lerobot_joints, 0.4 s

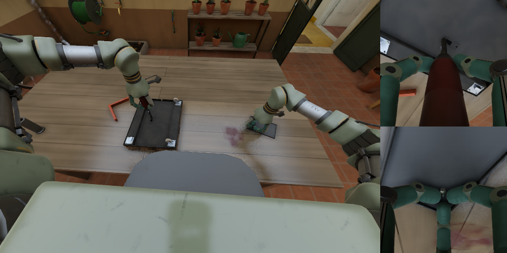R joints 57 52 -70 92 -135 98 28, 488 -315 763, -1 10 -99, -94 35 5, 10, tips 0 -13 132, 11 7 132, -12 7 132. L joints 102 45 -113 105 -111 87 -88, 490 245 899, 1 -1 -100, -49 -87 0, 24, tips 0 22 145, 14 -13 144, -18 -8 144. Torso joints 340. Base. Camera 93 4 1360, 53 4 -85, 7 -100 0
{"right_j1.pos": 56.9, "right_j2.pos": 51.8, "right_j3.pos": -69.7, "right_j4.pos": 92.5, "right_j5.pos": -134.9, "right_j6.pos": 97.5, "right_j7.pos": 28.3, "right_grip.pos": 7, "right_thumb_x.pos": 0.0, "right_thumb_y.pos": -12.8, "right_thumb_z.pos": 132.4, "right_index_x.pos": 11.3, "right_index_y.pos": 6.7, "right_index_z.pos": 132.3, "right_middle_x.pos": -11.5, "right_middle_y.pos": 6.8, "right_middle_z.pos": 132.3, "left_j1.pos": 102.0, "left_j2.pos": 45.1, "left_j3.pos": -112.9, "left_j4.pos": 104.7, "left_j5.pos": -111.3, "left_j6.pos": 87.1, "left_j7.pos": -87.7, "left_grip.pos": 17, "left_thumb_x.pos": 0.0, "left_thumb_y.pos": 21.7, "left_thumb_z.pos": 145.0, "left_index_x.pos": 14.5, "left_index_y.pos": -12.6, "left_index_z.pos": 144.2, "left_middle_x.pos": -18.4, "left_middle_y.pos": -7.5, "left_middle_z.pos": 144.4, "t1.pos": 339.8, "forward.pos": 0.0, "left.pos": 0.0, "turn_left.pos": 0.0}

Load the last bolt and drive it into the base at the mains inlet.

{"right_j1.pos": 56.8, "right_j2.pos": 51.7, "right_j3.pos": -69.7, "right_j4.pos": 92.4, "right_j5.pos": -134.8, "right_j6.pos": 97.4, "right_j7.pos": 28.3, "right_grip.pos": 0, "right_thumb_x.pos": 0.0, "right_thumb_y.pos": -6.6, "right_thumb_z.pos": 129.4, "right_index_x.pos": 3.7, "right_index_y.pos": 2.3, "right_index_z.pos": 127.5, "right_middle_x.pos": -4.0, "right_middle_y.pos": 2.5, "right_middle_z.pos": 127.5, "left_j1.pos": 101.3, "left_j2.pos": 45.2, "left_j3.pos": -113.0, "left_j4.pos": 104.4, "left_j5.pos": -111.3, "left_j6.pos": 86.6, "left_j7.pos": -87.9, "left_grip.pos": 7, "left_thumb_x.pos": 1.0, "left_thumb_y.pos": 0.5, "left_thumb_z.pos": 133.2, "left_index_x.pos": -10.1, "left_index_y.pos": 7.6, "left_index_z.pos": 124.3, "left_middle_x.pos": 7.6, "left_middle_y.pos": 3.6, "left_middle_z.pos": 128.4, "t1.pos": 339.6, "forward.pos": 0.0, "left.pos": 0.0, "turn_left.pos": 0.0}
